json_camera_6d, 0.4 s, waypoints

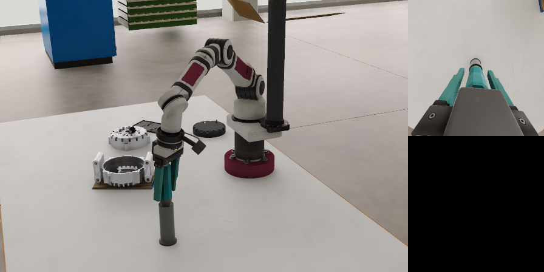R -100 141 1438, -11 90 43, 51 -32 80, 56. Camera 1561, -2 -93 -36
{"arm": {"position": [-0.100, 0.141, 1.438], "rotation": [-0.853, -0.307, 0.422, 0.510, -0.322, 0.797], "gripper": 0.056}}

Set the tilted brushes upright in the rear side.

{"arm": {"position": [-0.090, 0.055, 1.400], "rotation": [-0.855, -0.305, 0.418, 0.506, -0.322, 0.800], "gripper": 0.056}}
